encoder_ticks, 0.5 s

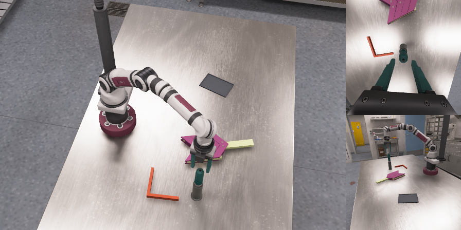R joints 35 44 53 -31 100 34, 419 -296 238, 0 -1 -100, 99 -17 0, 46. Camera 445 -1022 1514, -11 59 -80, 98 19 1
2448,2549,2649,1698,3181,2436,46

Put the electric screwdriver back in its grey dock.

2448,2552,2630,1687,3207,2423,46
